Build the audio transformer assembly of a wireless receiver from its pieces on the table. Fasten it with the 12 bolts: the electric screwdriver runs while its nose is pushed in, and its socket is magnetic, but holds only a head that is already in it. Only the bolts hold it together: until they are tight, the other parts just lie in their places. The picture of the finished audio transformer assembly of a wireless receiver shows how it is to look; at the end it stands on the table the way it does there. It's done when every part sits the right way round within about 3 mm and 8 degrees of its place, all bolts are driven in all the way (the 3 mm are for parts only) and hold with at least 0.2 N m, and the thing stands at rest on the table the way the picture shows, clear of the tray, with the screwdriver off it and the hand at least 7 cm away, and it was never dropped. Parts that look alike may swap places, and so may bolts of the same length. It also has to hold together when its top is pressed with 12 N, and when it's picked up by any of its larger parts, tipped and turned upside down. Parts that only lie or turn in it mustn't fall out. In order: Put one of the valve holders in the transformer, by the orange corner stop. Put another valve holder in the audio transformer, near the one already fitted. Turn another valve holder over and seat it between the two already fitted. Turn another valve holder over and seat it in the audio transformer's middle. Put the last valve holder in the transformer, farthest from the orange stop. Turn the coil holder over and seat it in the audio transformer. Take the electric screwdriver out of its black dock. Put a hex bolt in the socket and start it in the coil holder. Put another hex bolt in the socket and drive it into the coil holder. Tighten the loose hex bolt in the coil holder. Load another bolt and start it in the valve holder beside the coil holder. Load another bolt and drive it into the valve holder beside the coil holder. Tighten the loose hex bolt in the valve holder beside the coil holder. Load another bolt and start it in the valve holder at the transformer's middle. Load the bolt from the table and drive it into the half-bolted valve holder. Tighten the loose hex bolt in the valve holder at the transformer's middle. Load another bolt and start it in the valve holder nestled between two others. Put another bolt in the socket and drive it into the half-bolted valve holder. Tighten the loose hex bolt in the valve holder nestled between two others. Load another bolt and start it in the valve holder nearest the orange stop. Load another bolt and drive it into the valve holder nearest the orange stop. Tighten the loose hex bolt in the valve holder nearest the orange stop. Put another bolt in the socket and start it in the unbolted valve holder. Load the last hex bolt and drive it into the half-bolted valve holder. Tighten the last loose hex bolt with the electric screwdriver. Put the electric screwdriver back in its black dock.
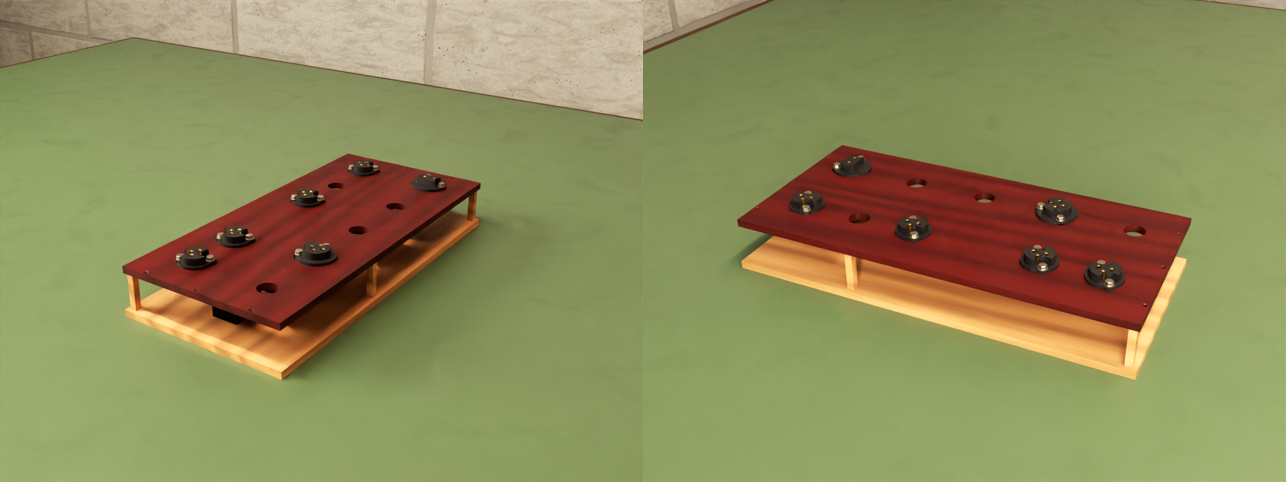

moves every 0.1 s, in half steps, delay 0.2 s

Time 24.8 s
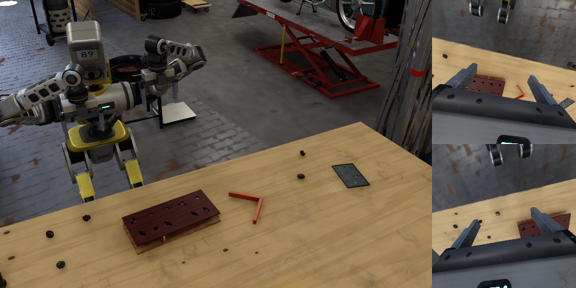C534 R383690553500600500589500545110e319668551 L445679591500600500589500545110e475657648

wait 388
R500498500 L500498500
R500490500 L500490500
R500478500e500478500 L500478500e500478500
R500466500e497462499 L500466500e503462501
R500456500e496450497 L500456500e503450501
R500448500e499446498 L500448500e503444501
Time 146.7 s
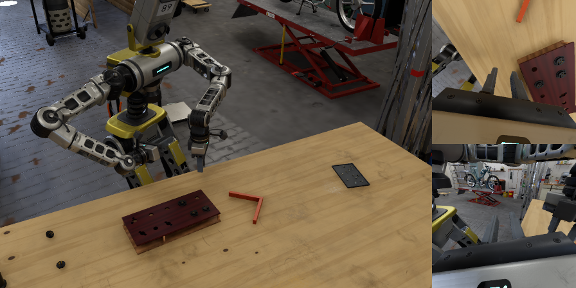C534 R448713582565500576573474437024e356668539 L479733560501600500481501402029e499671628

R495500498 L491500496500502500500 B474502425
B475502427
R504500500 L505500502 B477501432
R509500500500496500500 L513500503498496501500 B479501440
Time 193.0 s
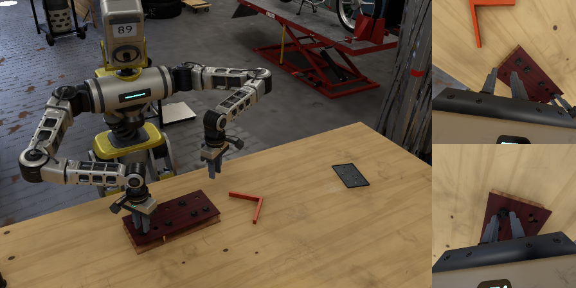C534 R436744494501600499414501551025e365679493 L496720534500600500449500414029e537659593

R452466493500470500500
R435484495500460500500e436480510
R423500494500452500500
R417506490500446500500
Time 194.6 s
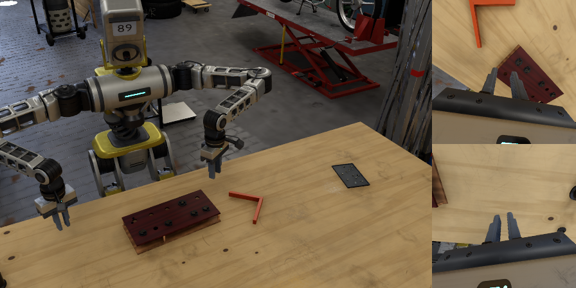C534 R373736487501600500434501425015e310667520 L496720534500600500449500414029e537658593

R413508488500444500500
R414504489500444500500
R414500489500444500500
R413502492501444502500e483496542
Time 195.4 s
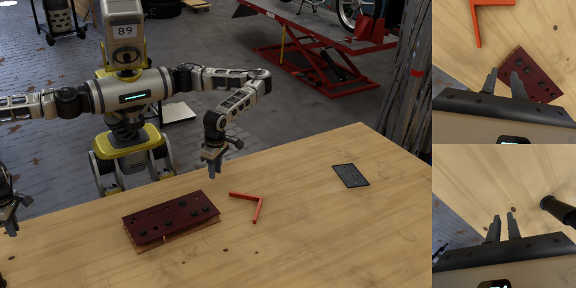C534 R335738483500600501512501401015e299663541 L496720534500600500449500414029e537659593

R440522492501458502500
R456534493501470502500
R471542496500482500500
R486542498498490501500
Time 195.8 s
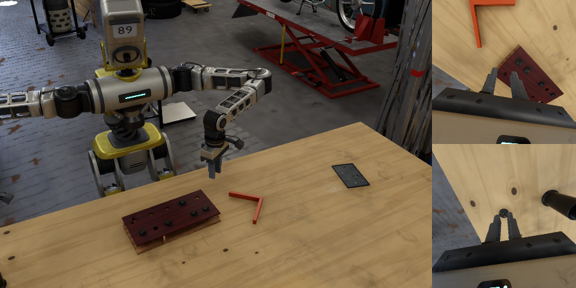C534 R319741481500600501547500412015e297663545 L496720534500600500449500414029e537659593

R494538501
R497528499
R499518498
hold
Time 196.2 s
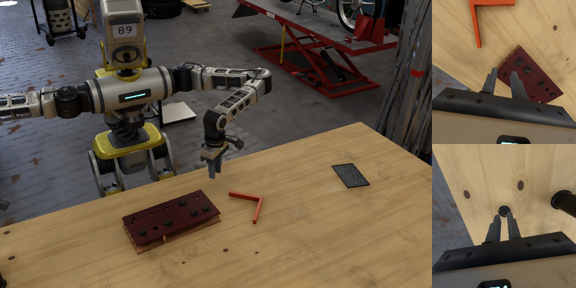C534 R315750480500600500555500416015e298663543 L496720534500600500449500414029e537659593

R500502500
hold
hold
hold
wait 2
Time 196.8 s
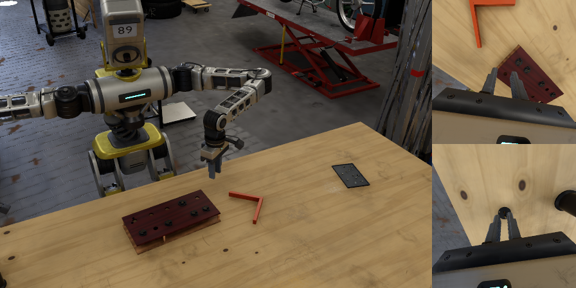C534 R315753480500600500555500416015e299664541 L496720534500600500449500414029e537659593

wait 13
R500506500
R499512498
R501518497
R501520497
R499518498
R497512499
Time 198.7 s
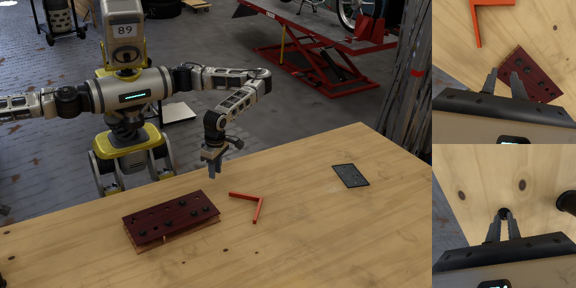C534 R315755480500600500555500416015e299664540 L496720534500600500449500414029e537659593

R498506501
R500502500
hold
hold
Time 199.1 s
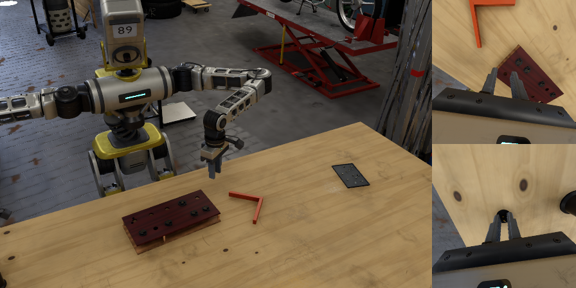C534 R315758479500600500555500416015e300664539 L496720534500600500449500414029e537659593

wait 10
R500500500500500500485
hold
hold
hold
R500498500 L498500501499502503494
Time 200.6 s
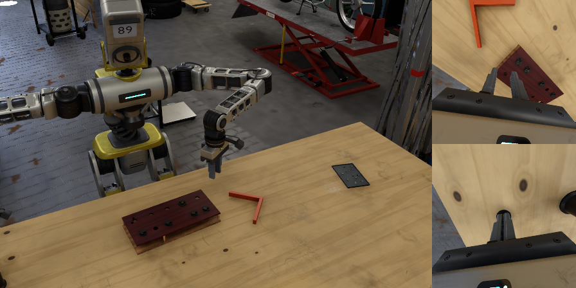C534 R315758479500600500555500416002e300664539 L496720534500600500449500414029e537659593

R500494500 L496498500498504505500
R500482500 L489496501495510512500
R500466500 L482494500489514519500
R505452502501502497500 L479492499483520524500
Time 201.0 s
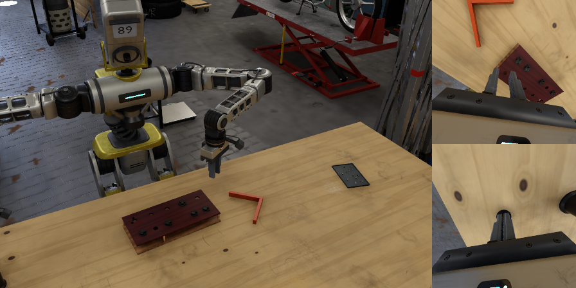C534 R315757479500600500555500416002e299664539 L496720534497600499447497415023e538659594

R516442505503502496500e492500524 L475488499479524530500
R531440513505506493500 L470486499474528533500e512514550
R547442519509512487500e494502519 L468484498472528534500
R568454524512516480500 L467484496470528533500
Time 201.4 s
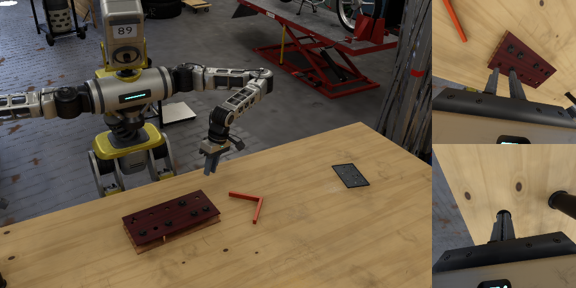C534 R317746480502600501554500416002e298663543 L490718534477596488437475426023e540662602

R586466528515518477500 L465486497467526532500e505522546
R595470533519522475500 L468480498464524531500
R598474536521524474500 L470484502464524531500
R601476536522522473500 L469486500462524530500
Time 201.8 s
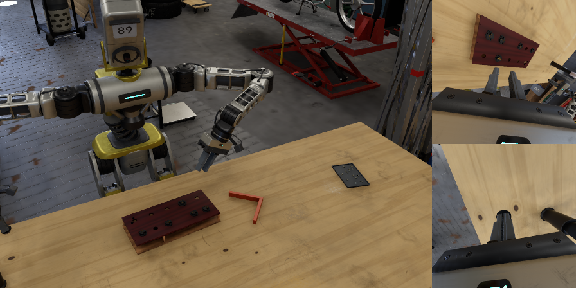C534 R333736486517598509542501409002e297663546 L483714533451583473434444450023e542667612

R605476535522522473500 L469484500459522530500
R604474533525522474500e505510484 L470480499458518528500
R603472536525522474500 L472480498458516528500e495526525
R603472536526520476500e507508479 L473480500455516527500
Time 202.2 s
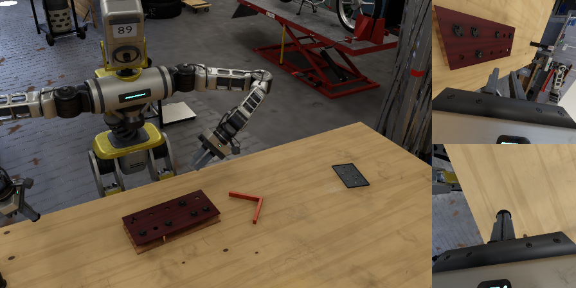C534 R355731494538590520527510404002e298663543 L476710534429559463443420481023e541672620

R603470536527520478500 L474480502454512525500e493530517
R601468536529518477500 L473482500454510525500
R598468536529518477500 L472476498454508525500
R598474536531518478500 L470482495462504522500
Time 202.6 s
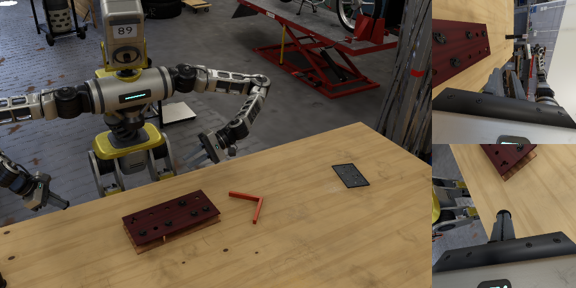C534 R378724502556577530515526405002e300665538 L470706534416531456460410514023e540679625

R599474533531516478500 L467484492469502518500
R599474533531514478500 L466488490475502513500
R595474533532514479500 L467492488484502508500
R592472532533512481500e532508453 L474496488493500504500
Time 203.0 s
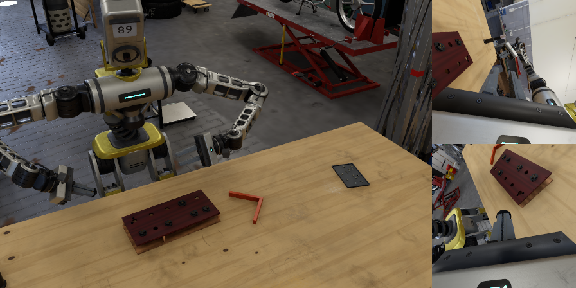C534 R399718509572558538510546412002e303666531 L464702532412505453474412539023e538688625

R597470528535512480500 L480498492
R599468528535510480500e547514443 L488502495500500500500
R595468528535508480500
R595468528533508481500e555526445
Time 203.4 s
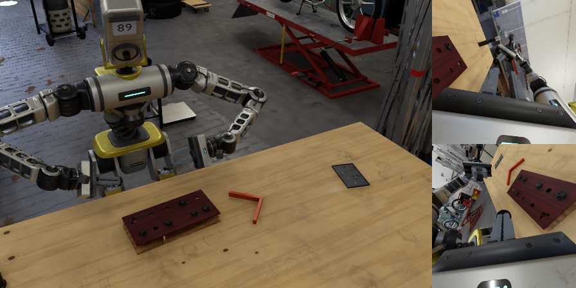C534 R420712516582536544510566426002e310669520 L458701530411500453476413544023e536692621

R598472529533506481500
R589474527529504483500
R572476524526504485500
R554482518521502487500
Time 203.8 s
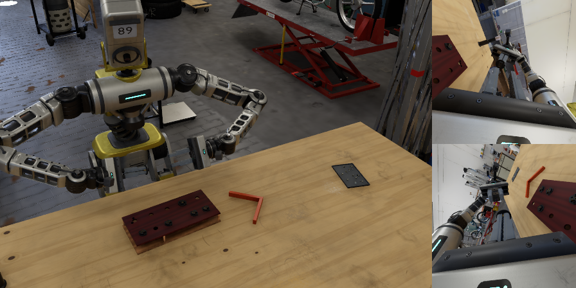C534 R441705523587513547518581444002e323675508 L458701530411500454477413544023e536694621

R537488511513502491500
R521492505507502496500
R507496501
hold
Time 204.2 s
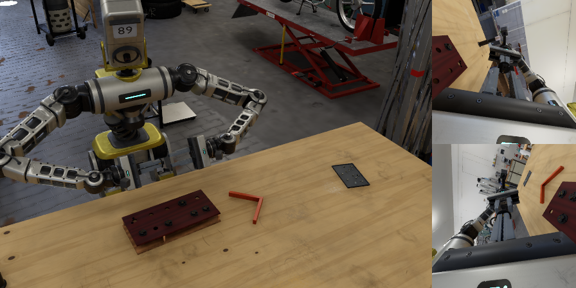C534 R452701527589500546523587456002e333683503 L458701530411500454476413544023e537693621

hold
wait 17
L497498499
L494498496
L488498495
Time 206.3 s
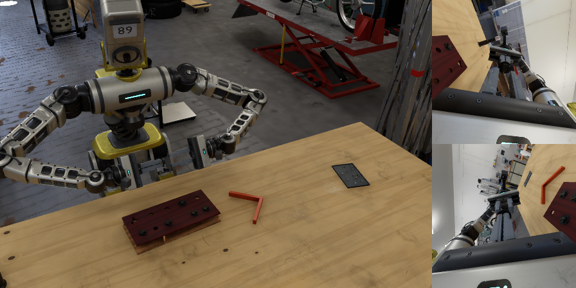C534 R452701527589500546523587456002e333683503 L458701530411500454476413544023e536693621

L485498492500502500500
L482498491
L481500489500502500500
L487500491
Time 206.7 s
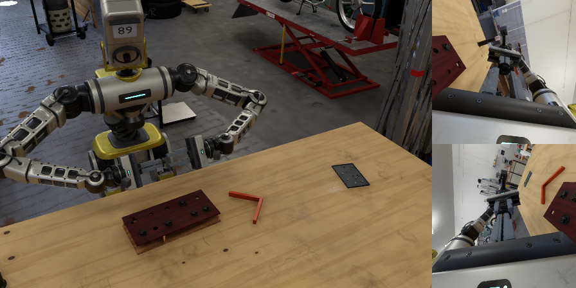C534 R452701527589500546523587456002e333683503 L456701529411500454477413544023e536694619

L491500496
hold
L498498501
hold
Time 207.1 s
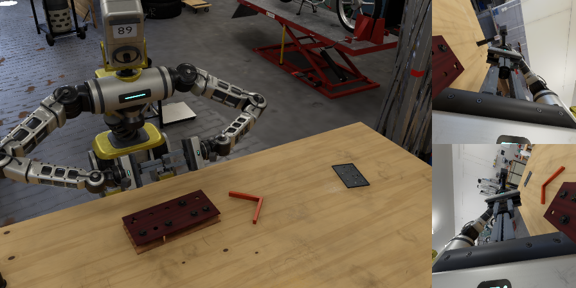C534 R452701527589500546523587456002e333683503 L453701527411500455477414545023e536695615

hold
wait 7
L500500500501500497485
hold
L500500500500500500500
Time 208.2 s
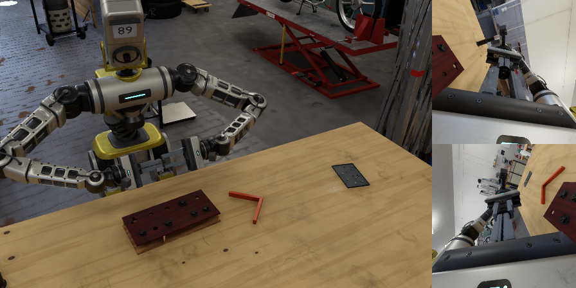C534 R452701527589500546523587456002e333683503 L453701527411500455477414545023e536695615

R500502500500500500500
hold
L500498500500500500496
L500498500500500500504
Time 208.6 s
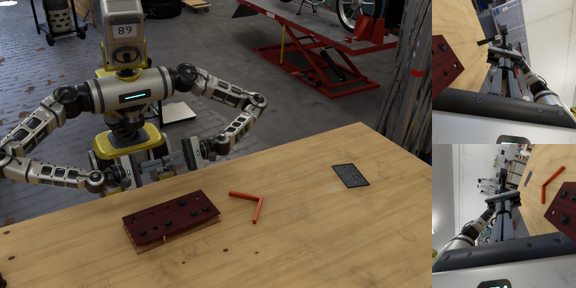C534 R452701527589500546523587456002e333683503 L453701527411501455476413544011e536695615

hold
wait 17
R500502500500500500515
hold
hold
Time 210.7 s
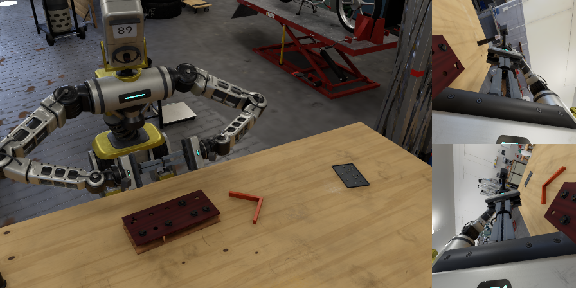C534 R452701527589499546524587456002e333684503 L453701527411502455476413544011e536694615

hold
R499498498
R496500497
R488500495 L502502499
R476500488 L505502502
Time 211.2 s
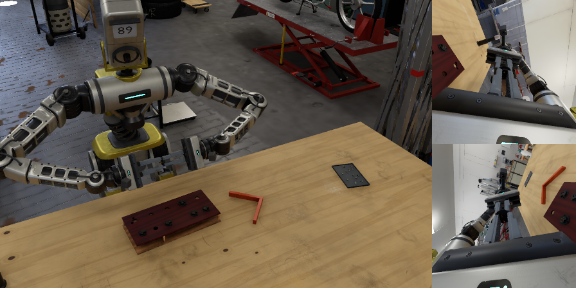C534 R452701527589499546524587456017e333684503 L453701527411501455476413544011e536694615

R460502482 L505504502503500496500
R441506476 L503508501507500492500
R427512474e447472533 L496514497515500486500
R414520476 L488524490523500479500
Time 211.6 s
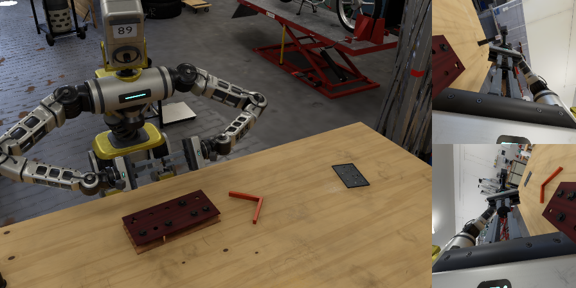C534 R447701524589499546523587456017e329682505 L454701527411503455475413543011e536694616

R406526482 L479532486529498472500
R404528488 L472540480535496467500e509426428
R404526492 L469540478539494462500e500414411
R406524496 L466542477538492461500
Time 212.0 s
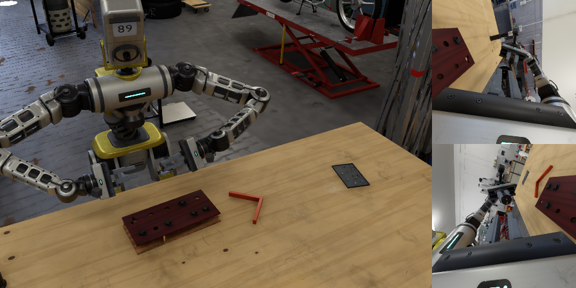C534 R429705519589499546523587456017e317677514 L451706525413522457463412530011e539684609

R412522495 L466540477537488459500e464380388
R423520494e480474528 L468540476537486459500e439374387
R438518497 L470542475536486460500
R458512497 L472540476535484458500
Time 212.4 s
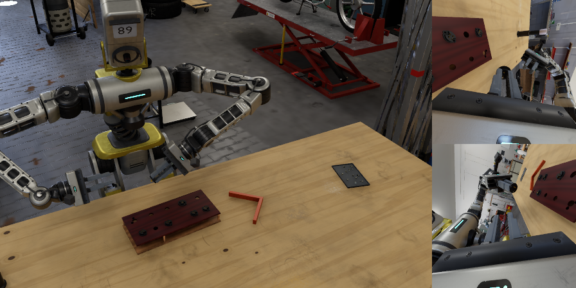C534 R408710517589499546523587456017e308671524 L444715520427557463438422503011e535663587

R477502498 L472532476533482459500
R491502500 L470534477532482457500
R497500499 L470534479530482458500
L468532480529482459500
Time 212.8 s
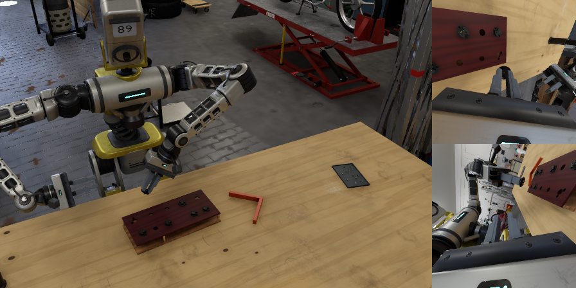C534 R398713517589499546524587456017e305669527 L437723515452584475418447477011e516643566

L470534481525484461500
R500500500 L474538484521486465500
L478540487515488472500
L484542490510492479500e448546477
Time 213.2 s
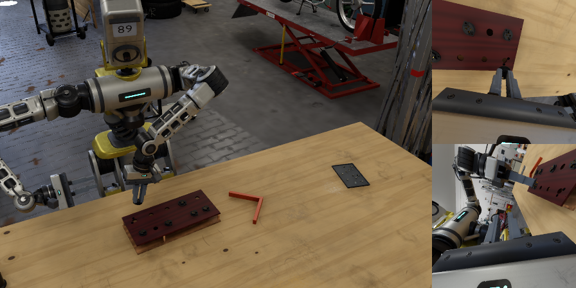C534 R398713517589499546524587456017e305669527 L431731510483598491411481458011e491641552

L491542496505496488500e478554482
L496538497e497548490
L499528498e506540495
L499518498
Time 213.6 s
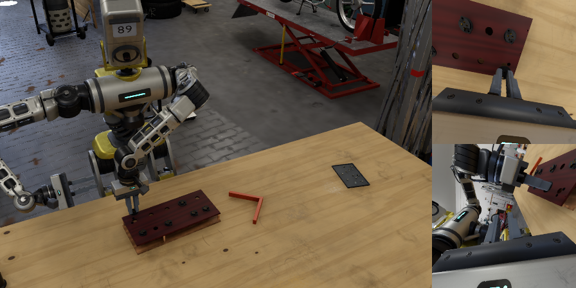C534 R398713517589499546524587456017e305669528 L427739508499600499413499451011e479650546

L500508500e505516497
hold
L501502502
hold
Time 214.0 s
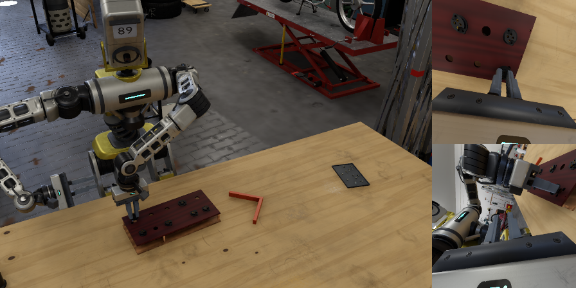C534 R398713517589499546524587456017e305669528 L427744508500600499413500451011e480656545

hold
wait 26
L500504500499500498500
L500506500
L500510500e504514498
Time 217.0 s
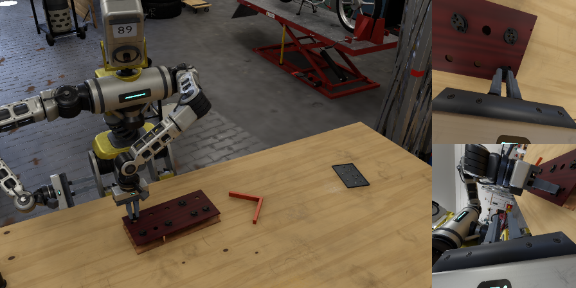C534 R398713517589499546524587456017e305669528 L427745508500600499413499451011e480656545

L502512499
L503512501e506520499
L500510500
L498508501
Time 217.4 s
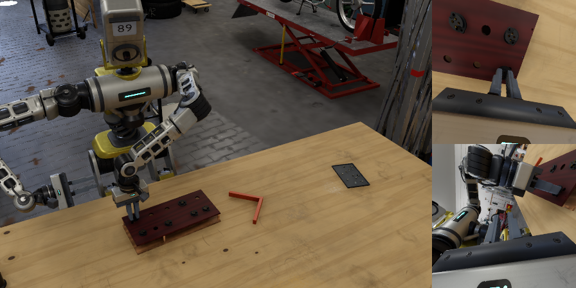C534 R398713517589499546524587456017e305668527 L427746508501600499413500451011e480659545

L498506501
hold
hold
hold
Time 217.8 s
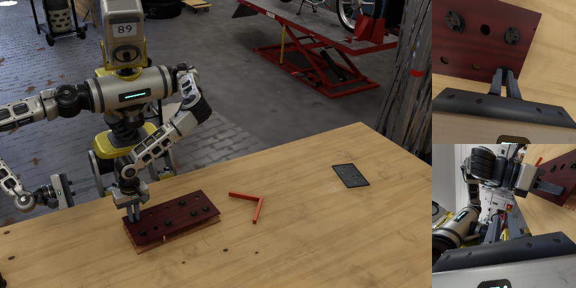C534 R398713517589499546524587456017e305669527 L427748508501600499413500451011e481661545

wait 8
L500502500
L502502499
L503502496
hold
hold
hold
hold
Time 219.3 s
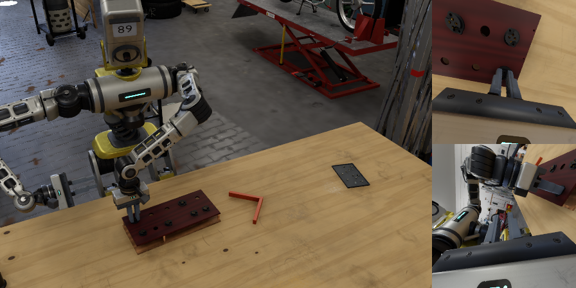C534 R398713517589499546524587456017e305669527 L428748508501600499413500451011e481661545

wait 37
L500502500500500500514
L500502500500500500508
L500502500
hold
R496500497499500503540
R490498489496500506540 L500496500
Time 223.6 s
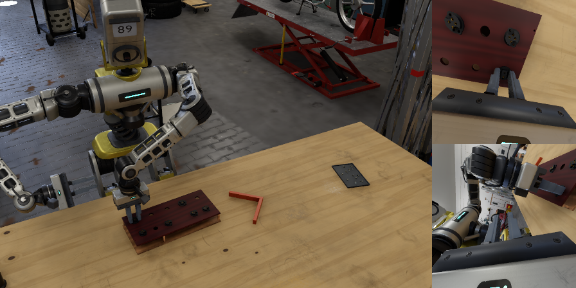C534 R398713517589499546524587456017e305669527 L428749508501600499413500451019e481661545

R481496476491500513540 L500490500
R467494461488500524510 L500480500
R451494446485500532500 L500470500
R435492434480500539500 L500462500
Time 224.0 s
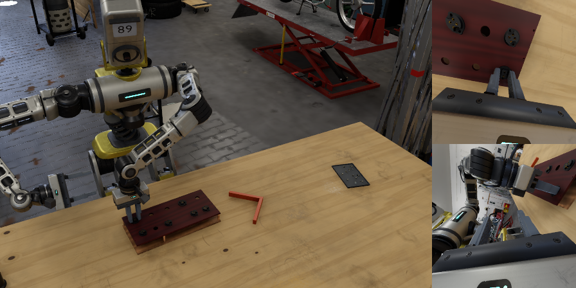C534 R396713514589506546519586453059e304668529 L428748508501600499413500451019e481660545

R427490427477500543500 L500456500
R424486424476500546500 L501456502
R424484424475500548500 L503462501
R423484422475500548500 L502474499
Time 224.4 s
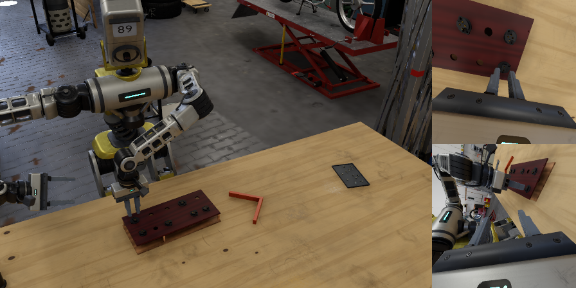C534 R383711500583536543495580441060e302664534 L428740508501600499413500451019e482656545

R424482420475500548500 L502484499
R424482420475498548500
R424482420475498548500
R425484417477500547500
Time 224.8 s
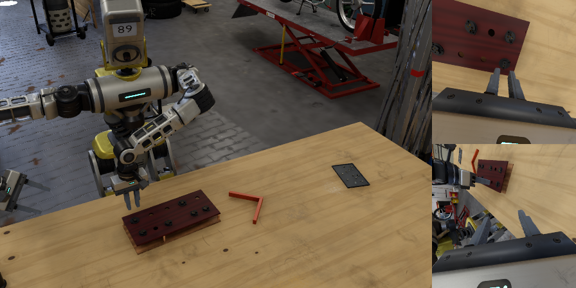C534 R366707483563570532469561428060e303663532 L428733508501600499413500451019e483652546

R426484416477500547500
R429482417475498548500
R434484426476498546500
R440494438480498539500e521494474
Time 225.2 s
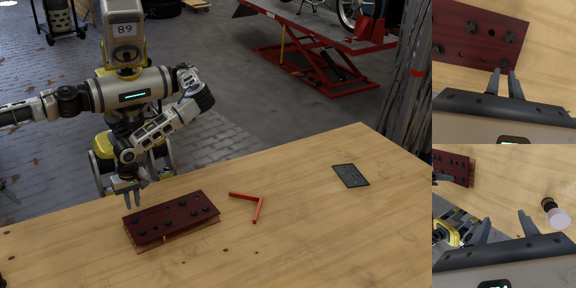C534 R349703465534592518451533419060e308665523 L428733508501600499413500451019e484652546

R452506453484498530500
R467516465488498521500
R483520479494498514500
R496518491
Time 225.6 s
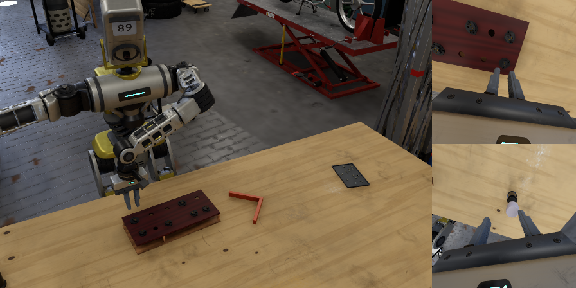C534 R335701452507600503446506416060e313665517 L428733508501600499413500451019e483652546

R499514498
R500508500
hold
hold
